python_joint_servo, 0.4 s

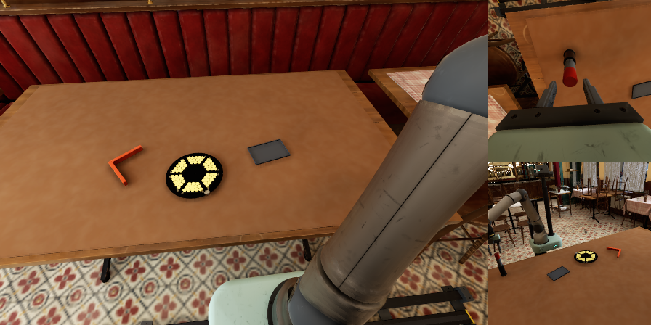R joints 38 22 -17 93 13 63 -59, 385 -406 205, 12 -1 -99, 2 100 0, 52. Torso joints 405. Base. Camera 9 141 652, 63 -7 -77, -12 -99 0
arm.servo_j([0.668, 0.377, -0.305, 1.623, 0.224, 1.095, -1.024])
arm.gripper.move(0.052)
torso.move(0.405)
base.move(0.000, 0.000, 0.000)

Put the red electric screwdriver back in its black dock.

arm.servo_j([0.665, 0.349, -0.310, 1.550, 0.208, 1.195, -1.003])
